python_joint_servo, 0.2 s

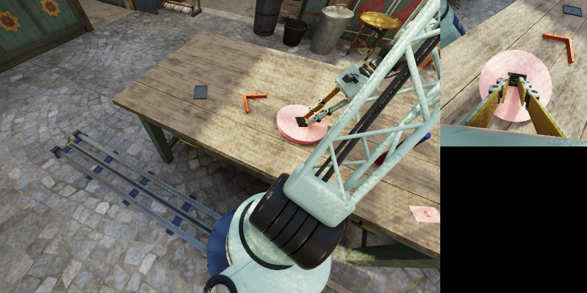R joints 73 36 119 28 51 22, 306 -473 74, 23 46 -86, 89 -45 0, 28. Torso joints 6. Base. Camera 41 174 663, 48 -29 -83, -51 -86 0
arm.servo_j([1.269, 0.632, 2.078, 0.481, 0.892, 0.381])
arm.gripper.move(0.028)
torso.move(0.006)
base.move(0.000, 0.000, 0.000)

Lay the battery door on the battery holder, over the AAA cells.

arm.servo_j([1.295, 0.602, 2.079, 0.389, 0.906, 0.359])
arm.gripper.move(0.032)
